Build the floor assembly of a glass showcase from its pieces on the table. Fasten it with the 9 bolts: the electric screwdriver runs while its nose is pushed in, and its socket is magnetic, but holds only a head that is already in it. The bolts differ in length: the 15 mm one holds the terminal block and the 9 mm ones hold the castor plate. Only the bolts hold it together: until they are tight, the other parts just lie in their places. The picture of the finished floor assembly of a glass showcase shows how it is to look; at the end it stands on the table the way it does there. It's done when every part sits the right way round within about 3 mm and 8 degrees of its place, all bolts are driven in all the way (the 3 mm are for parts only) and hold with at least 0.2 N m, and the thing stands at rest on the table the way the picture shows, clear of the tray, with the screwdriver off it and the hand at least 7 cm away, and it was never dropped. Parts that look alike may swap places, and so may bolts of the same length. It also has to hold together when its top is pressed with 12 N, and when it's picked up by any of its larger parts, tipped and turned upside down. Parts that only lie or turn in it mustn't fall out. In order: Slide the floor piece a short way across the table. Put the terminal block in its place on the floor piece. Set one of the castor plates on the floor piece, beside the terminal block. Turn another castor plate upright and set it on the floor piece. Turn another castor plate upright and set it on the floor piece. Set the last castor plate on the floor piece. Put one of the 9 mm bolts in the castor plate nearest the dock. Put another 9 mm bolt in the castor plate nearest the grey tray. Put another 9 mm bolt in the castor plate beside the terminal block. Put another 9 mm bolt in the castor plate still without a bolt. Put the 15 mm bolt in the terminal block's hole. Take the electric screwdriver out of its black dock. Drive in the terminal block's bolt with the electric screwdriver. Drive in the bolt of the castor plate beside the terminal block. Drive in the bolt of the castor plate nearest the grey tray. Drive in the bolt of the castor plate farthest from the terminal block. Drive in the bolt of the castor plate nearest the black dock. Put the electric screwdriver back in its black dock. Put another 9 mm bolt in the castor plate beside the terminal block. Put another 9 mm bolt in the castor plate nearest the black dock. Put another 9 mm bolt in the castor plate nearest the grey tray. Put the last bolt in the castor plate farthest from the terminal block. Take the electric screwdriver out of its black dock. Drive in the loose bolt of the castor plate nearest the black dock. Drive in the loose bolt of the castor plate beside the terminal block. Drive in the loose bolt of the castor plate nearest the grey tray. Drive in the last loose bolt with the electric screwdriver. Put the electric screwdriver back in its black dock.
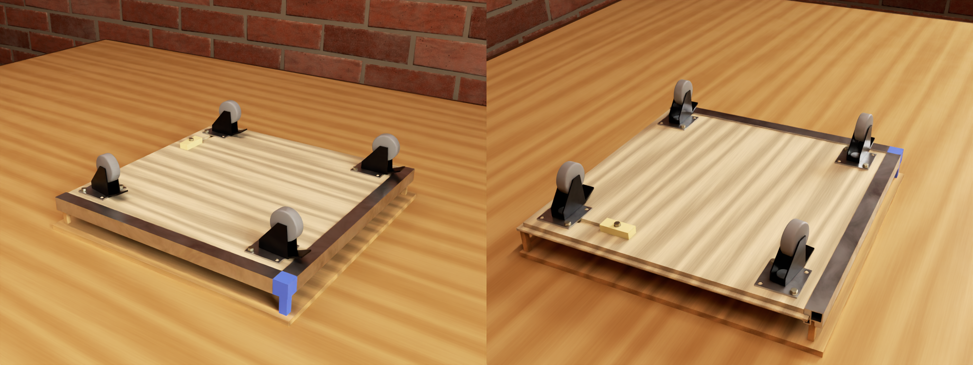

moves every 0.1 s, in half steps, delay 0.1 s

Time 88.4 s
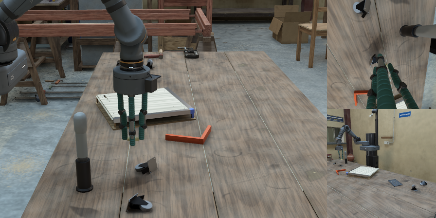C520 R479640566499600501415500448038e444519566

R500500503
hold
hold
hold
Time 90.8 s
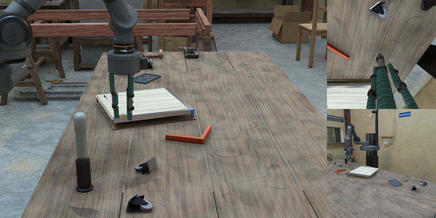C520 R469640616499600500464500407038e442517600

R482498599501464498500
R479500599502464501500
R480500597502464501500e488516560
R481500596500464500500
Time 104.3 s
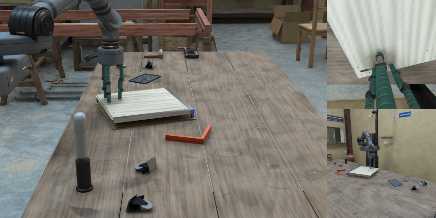C520 R447657712498600499575501434051e430547670

hold
R501498498
R500494500
R500486500
R499476502
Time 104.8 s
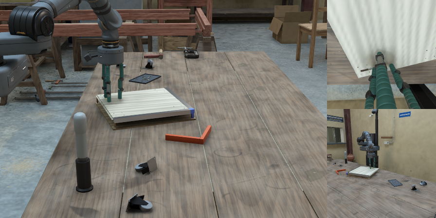C520 R447656712498600499575501434050e430547670

R500464500
R500448500
R501436498
R498426499
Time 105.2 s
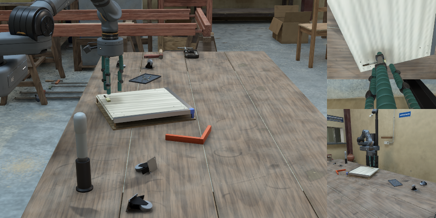C520 R447647712498600499575501434050e429541668

R497420500
R498414499
R500412500
R500416500
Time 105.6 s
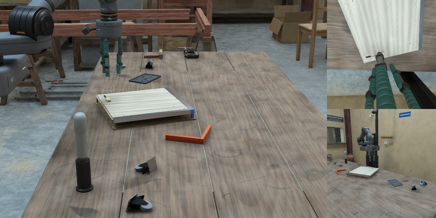C520 R447628711498600500575501434050e427530663

R499422502
R500434503
R500450503
R502466501
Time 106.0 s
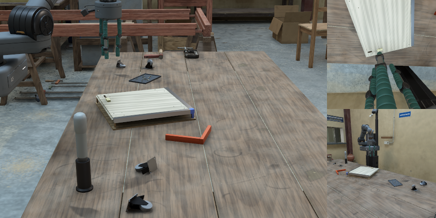C520 R446612712498600500575501434050e425523660

R500480500
hold
R500498500
hold
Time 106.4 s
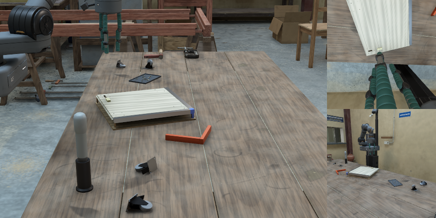C520 R446608712498600499575501434050e424521660

hold
R500502500
R500508500e501510498
R500522500e501524498
R500538500e500540500
R499550502e498550499
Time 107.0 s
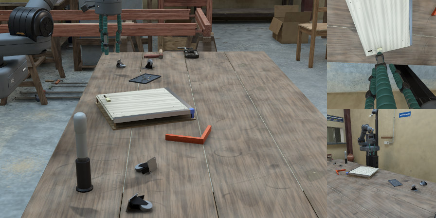C520 R447611712498600499575501434050e424524660

R500556500e498556499
R500554500e498558499
R500550500e497554500
R500540500e494542501
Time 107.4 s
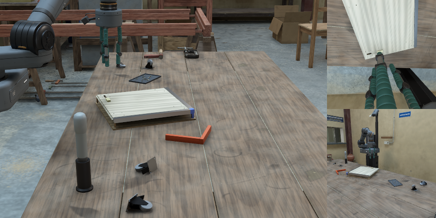C520 R446623712498600499575501434050e425536660

R500526500e494528501
R500510500
hold
hold
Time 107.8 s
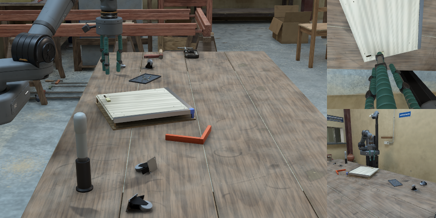C520 R446629712498600499575501434050e424542660

hold
hold
R500502500500500500506
R501502493
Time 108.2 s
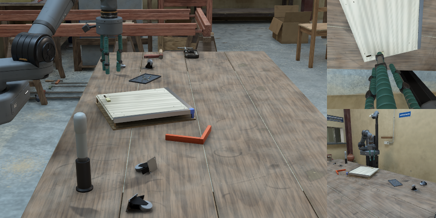C520 R446629712498600499575501434050e424542660

R504502483500502500500
R509502466500504500500
R514502452500506500500
R516504433502508501500
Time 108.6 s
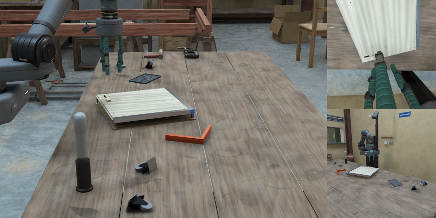C520 R447629709498600499575501434056e425540657

R517504419502510501500
R522504410500512500500
R523506405499512502500
R526508405500512503500
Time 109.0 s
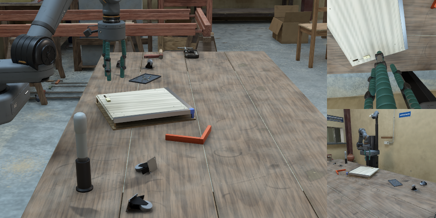C520 R451630694498600500570501429056e427534643

R526506405500512503500
R523504405499510502500
R520506406499510502500
R520506406499512502500
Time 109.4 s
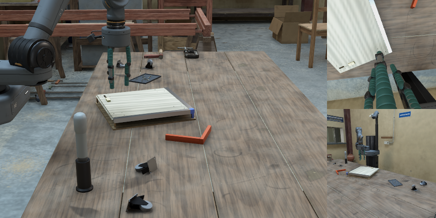C520 R457631670497600501562503422056e429529627

R523506405499512502500
R525506407499512502500
R525506409499512502500
R525506407499512502500
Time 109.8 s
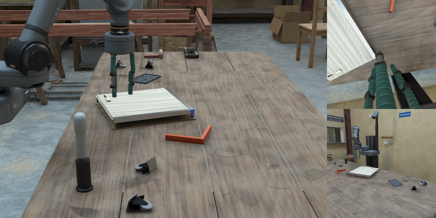C520 R462633649497600502555503417056e430527613

R525506407499512502500
R523506405499512502500
R525506407499512502500
R525506407499512502500
